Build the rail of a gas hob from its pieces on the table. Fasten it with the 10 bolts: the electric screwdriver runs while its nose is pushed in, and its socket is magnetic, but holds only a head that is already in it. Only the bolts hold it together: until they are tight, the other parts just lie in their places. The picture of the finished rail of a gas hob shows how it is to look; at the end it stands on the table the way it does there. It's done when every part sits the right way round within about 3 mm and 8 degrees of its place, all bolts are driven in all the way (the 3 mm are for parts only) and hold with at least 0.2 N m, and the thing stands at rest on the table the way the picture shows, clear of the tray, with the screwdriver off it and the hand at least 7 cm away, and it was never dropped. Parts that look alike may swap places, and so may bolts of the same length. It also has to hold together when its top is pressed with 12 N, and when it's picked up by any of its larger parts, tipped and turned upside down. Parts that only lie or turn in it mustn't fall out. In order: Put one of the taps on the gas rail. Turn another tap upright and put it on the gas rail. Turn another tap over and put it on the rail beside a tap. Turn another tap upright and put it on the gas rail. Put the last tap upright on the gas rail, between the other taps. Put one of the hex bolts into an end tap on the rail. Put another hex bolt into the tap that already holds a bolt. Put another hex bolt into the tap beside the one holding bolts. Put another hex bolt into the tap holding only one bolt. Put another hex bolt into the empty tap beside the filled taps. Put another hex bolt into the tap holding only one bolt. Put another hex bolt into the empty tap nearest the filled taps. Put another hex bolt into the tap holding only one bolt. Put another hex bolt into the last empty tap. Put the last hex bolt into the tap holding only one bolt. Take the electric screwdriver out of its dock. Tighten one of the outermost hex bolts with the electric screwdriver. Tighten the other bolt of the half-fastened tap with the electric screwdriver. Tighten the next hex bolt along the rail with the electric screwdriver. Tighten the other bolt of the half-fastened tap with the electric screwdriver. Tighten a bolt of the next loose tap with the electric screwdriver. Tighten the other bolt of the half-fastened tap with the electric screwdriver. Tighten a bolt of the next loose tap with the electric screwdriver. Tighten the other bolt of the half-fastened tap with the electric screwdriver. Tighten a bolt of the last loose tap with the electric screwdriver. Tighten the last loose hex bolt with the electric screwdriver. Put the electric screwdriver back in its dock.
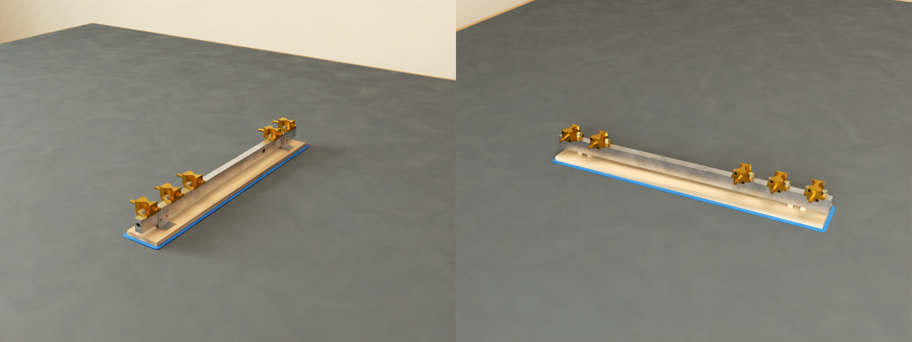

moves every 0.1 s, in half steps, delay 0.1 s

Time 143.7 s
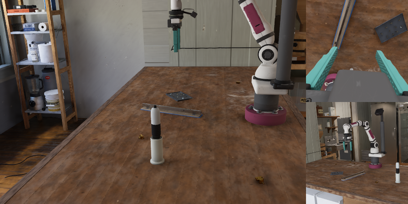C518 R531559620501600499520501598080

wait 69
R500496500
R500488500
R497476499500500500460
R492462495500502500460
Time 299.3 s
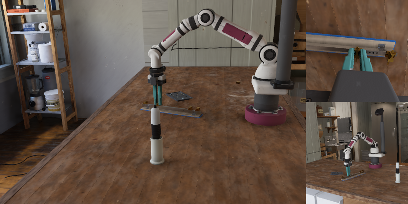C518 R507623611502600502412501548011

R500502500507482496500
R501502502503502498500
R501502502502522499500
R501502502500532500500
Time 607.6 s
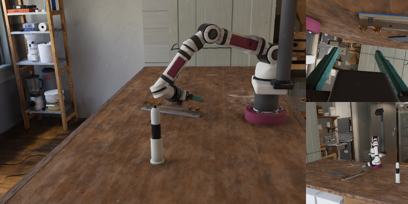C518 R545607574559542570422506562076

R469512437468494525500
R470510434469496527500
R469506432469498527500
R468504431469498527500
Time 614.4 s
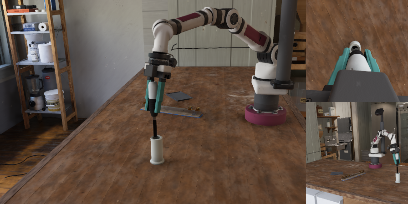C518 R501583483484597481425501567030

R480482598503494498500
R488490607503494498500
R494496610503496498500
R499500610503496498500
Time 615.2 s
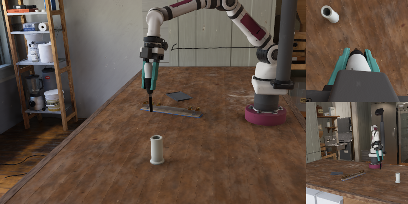C518 R499577523487597481421502562030

R530508607502496499500
R537508607
R544508602501498497500
R552508597
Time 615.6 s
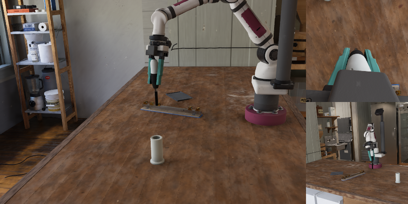C518 R505579544488597481420502559030

R561510592502498499500
R566514586502498499500
R571516578500498500500
R575518573
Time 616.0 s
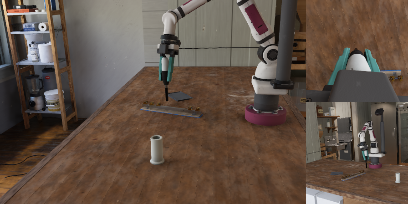C518 R516581563488597480419502559030

R579522568
R582526562500498500500
R579530554
R575534543500500500500
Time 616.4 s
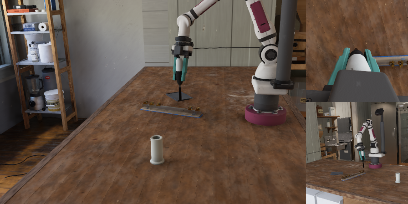C518 R532585577486597479418501558030

R564536533502502499500
R550534523
R535528514
R523522509
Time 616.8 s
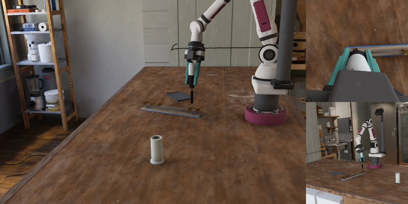C518 R545592584485597478419501558030

R512516507
R505512504
R501506502
R501502502
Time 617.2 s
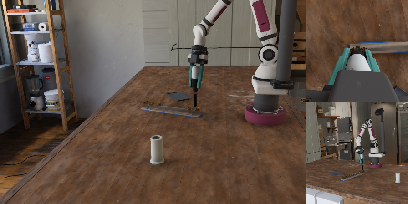C518 R548596585486597479419501558030

hold
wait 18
R502498499
R508500497
R517500496
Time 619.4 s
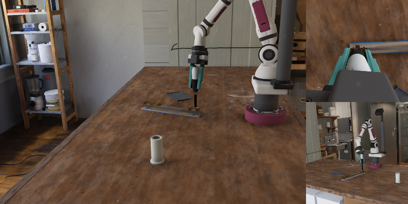C518 R548597586486597479419501558030

R521502496
R521504496
R515506498
hold
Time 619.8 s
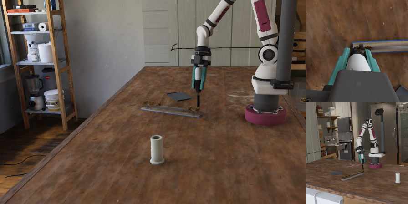C518 R552598585486597479419501559030

hold
R500500500
hold
hold
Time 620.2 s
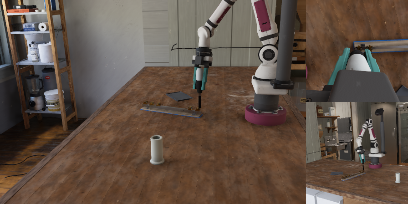C518 R553598585486597479419501558030

hold
hold
R499498498
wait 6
R500500500
hold
R500500500
R500500500
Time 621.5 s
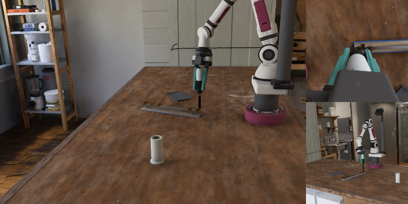C518 R553598584486597479419501558030

hold
R500500500
hold
R500502500
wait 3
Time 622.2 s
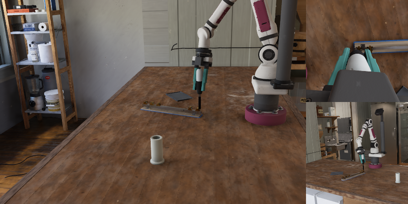C518 R553599584486597479419501558030

R501500502
hold
R500500500
hold
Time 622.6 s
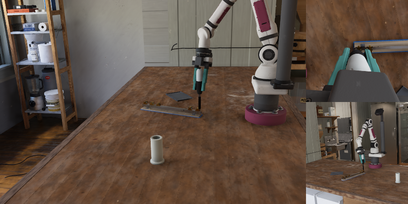C518 R553599585486597479419501558030

hold
hold
hold
R498500501
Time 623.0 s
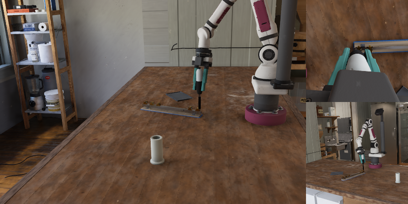C518 R553599584486597479419501558030

hold
hold
R500502500
hold
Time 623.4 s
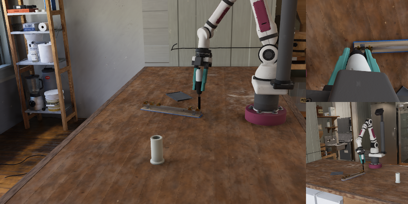C518 R552599585486597479419501558030

R500500500
R500502500
hold
hold
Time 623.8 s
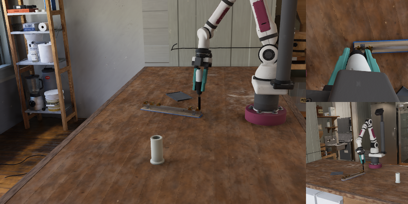C518 R552600585486597479419501558030

hold
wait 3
R500504500
R500506500
R500508500
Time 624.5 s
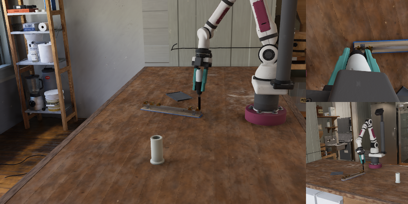C518 R552600585486597479419501558030

hold
hold
R500506500
hold
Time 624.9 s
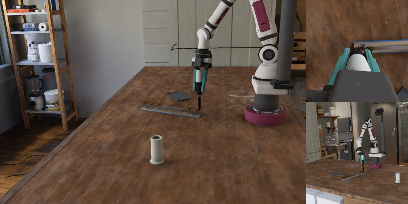C518 R552600585486597479419501558030

R500506500
R500506500
R500508500
hold
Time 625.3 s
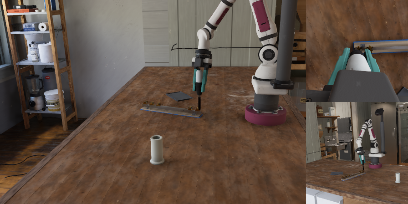C518 R552600585486597479419501558030

hold
hold
R500506500
hold
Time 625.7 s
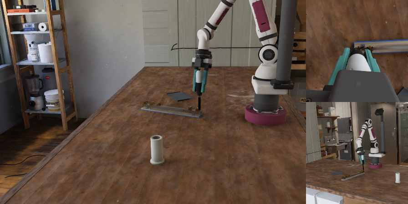C518 R552601585486597479419501558030

R500508500
hold
hold
hold
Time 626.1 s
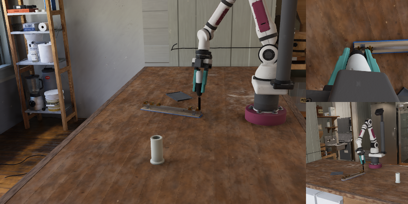C518 R552601585486597479419501558030

hold
hold
R500508500
hold
